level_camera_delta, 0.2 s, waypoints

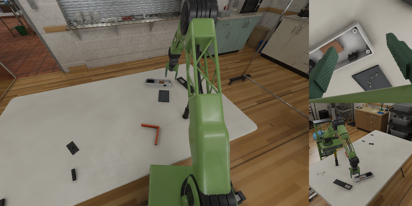R 157 666 938, -2 100 2, 93 3 -36, 85. Base. Head 2 48. Camera 747, 0 74 67, 100 0 0

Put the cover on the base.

R516498500500528500501 B500500500
